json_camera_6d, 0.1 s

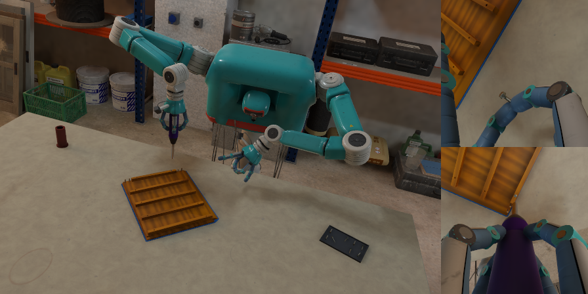R -176 -71 1377, -10 84 54, -14 -55 82, 29, tips 0 -21 123, 21 0 123, 0 22 122, -21 0 122. L 52 91 1431, -72 64 25, -20 -54 81, 0, tips 0 5 110, 85 0 118, 0 -6 111, -76 0 122. Base. Camera 915, 12 -84 -53
{"right": {"position": [-0.176, -0.071, 1.377], "rotation": [-0.985, -0.012, -0.170, -0.135, -0.549, 0.825], "gripper": 0.029, "thumb": [0.000, -0.021, 0.123], "index": [0.021, 0.000, 0.123], "middle": [0.000, 0.022, 0.122], "ring": [-0.021, 0.000, 0.122]}, "left": {"position": [0.052, 0.091, 1.431], "rotation": [-0.658, -0.540, -0.525, -0.203, -0.544, 0.814], "gripper": 0.000, "thumb": [0.000, 0.005, 0.110], "index": [0.085, 0.000, 0.118], "middle": [0.000, -0.006, 0.111], "ring": [-0.076, 0.000, 0.122]}, "base": [0.000, 0.000, 0.000]}

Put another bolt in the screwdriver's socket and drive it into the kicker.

{"right": {"position": [-0.168, -0.063, 1.366], "rotation": [-0.991, 0.055, -0.124, -0.133, -0.582, 0.803], "gripper": 0.014, "thumb": [0.001, 0.003, 0.108], "index": [-0.014, -0.007, 0.098], "middle": [0.004, -0.006, 0.105], "ring": [0.010, -0.007, 0.102]}, "left": {"position": [0.053, 0.091, 1.431], "rotation": [-0.658, -0.540, -0.525, -0.203, -0.544, 0.814], "gripper": 0.000, "thumb": [0.000, 0.001, 0.107], "index": [0.085, 0.000, 0.118], "middle": [0.000, 0.000, 0.106], "ring": [-0.075, 0.000, 0.122]}, "base": [0.000, 0.000, 0.000]}
